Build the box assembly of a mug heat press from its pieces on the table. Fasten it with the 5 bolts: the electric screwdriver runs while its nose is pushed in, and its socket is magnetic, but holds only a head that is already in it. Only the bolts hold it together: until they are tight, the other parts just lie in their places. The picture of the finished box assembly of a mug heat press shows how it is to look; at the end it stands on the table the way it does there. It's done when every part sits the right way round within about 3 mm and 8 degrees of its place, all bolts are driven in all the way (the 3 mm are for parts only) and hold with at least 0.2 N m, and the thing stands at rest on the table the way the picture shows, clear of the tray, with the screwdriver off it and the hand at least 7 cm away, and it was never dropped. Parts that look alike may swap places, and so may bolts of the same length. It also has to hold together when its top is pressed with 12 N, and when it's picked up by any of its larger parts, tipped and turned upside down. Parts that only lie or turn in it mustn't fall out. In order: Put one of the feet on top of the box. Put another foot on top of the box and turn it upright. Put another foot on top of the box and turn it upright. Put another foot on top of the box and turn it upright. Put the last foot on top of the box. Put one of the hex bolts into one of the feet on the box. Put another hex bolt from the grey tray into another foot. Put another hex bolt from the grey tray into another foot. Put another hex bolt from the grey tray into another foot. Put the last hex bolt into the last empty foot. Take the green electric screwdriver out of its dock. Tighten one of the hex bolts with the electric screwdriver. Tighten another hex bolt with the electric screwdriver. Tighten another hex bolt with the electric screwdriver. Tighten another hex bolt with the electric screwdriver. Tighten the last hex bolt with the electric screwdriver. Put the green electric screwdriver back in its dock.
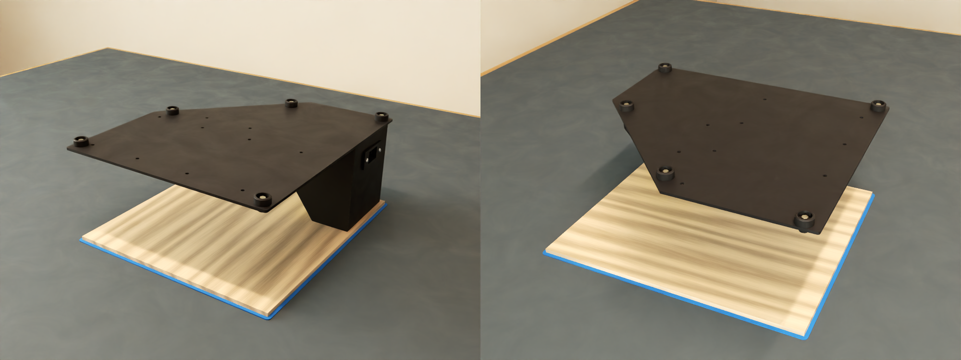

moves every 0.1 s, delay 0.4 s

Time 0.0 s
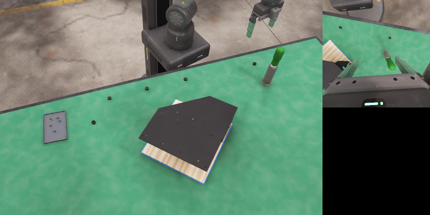C554 R597693484499600500584501554110e528605539

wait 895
R499497500
R500492501
R502496504500500500460
R508513511500500500460
R512532516500500500460
R514544517
R513549517500500500461
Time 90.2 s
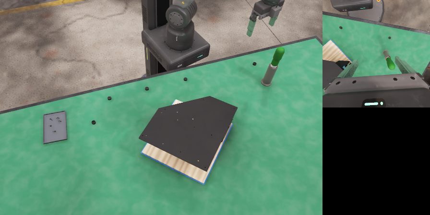C554 R597691485499600500584501554110e527605539

R513549517
R513548517
R513548518
R513548518
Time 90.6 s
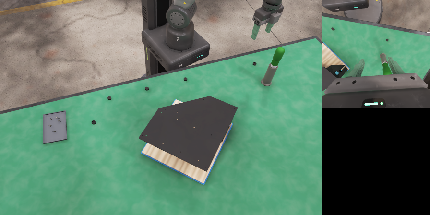C554 R603708492499600499584502554066e535606537

R513549517
R512547516
R509544514
R507538511
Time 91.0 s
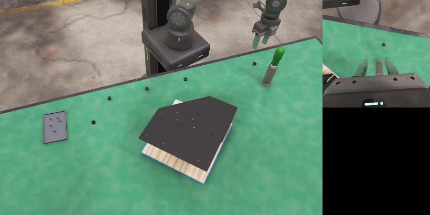C554 R609730500498600499584502554050e550609534

R505531508
R503522504
R501514501
R499508500
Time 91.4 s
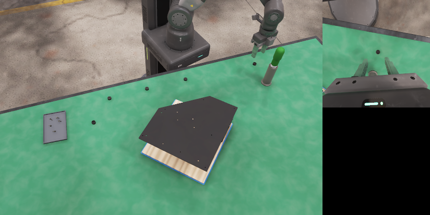C554 R613747505498600499584502554050e563614533

hold
R499500500500500499500
hold
R499499500
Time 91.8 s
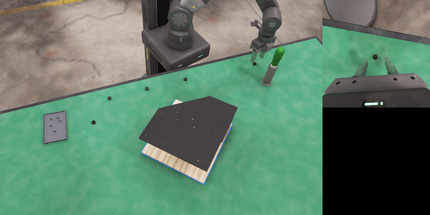C554 R614756507499600500584501555050e573619532

hold
hold
hold
hold
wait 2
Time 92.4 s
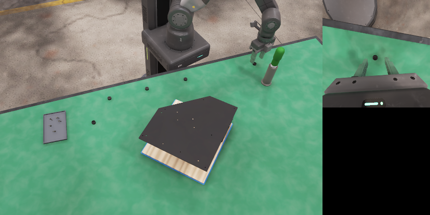C554 R614756507500600500584501555050e573619532

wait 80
R499502500500500500482
R498505499
R498509498
R498512498
R498512499
R498508500
R499504500
hold
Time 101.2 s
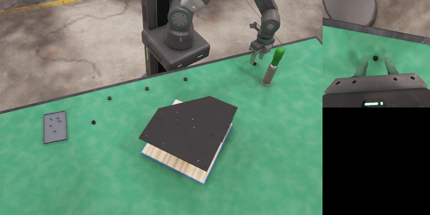C554 R614758507499600500584501555049e575620531

hold
R499499500500500500479
hold
hold
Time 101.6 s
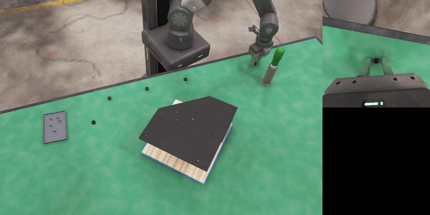C554 R614763506499600500584501555032e578622531

hold
hold
hold
hold
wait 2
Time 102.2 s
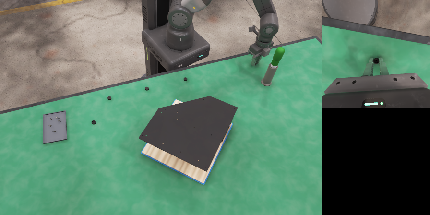C554 R614762506499600500584501555016e578622531

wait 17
R499497500
R499492500
R499482500
R499471500
R499461499
R498453499
R497449497
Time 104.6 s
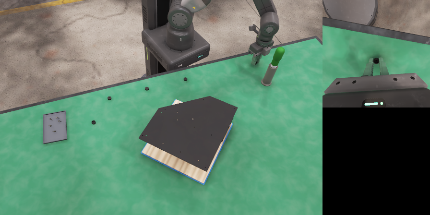C554 R614759506499600500584501555016e575620531

R495450493
R492454485
R488459476
R483468467
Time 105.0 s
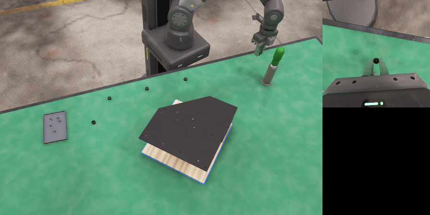C554 R613740506500600499584501554016e559612534

R480478460
R478487456
R477494455
R477498454
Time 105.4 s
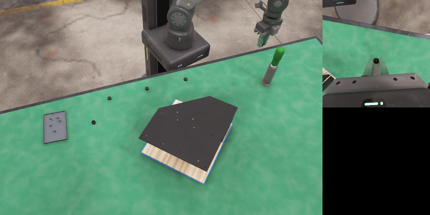C554 R610724498500600500584500554016e548609535

R476499454
R476499453
R477499453
R477498453
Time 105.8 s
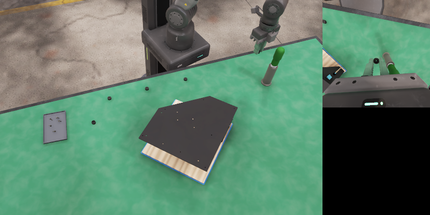C554 R599719477499600500584500554016e543608529

R477498453
R476498453
R476499453
R477499454
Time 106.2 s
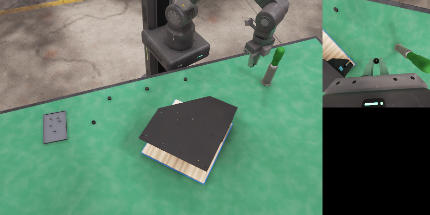C554 R589718457499600500584500554016e544610521

R478499454
R478500457
R480502462
R484505469
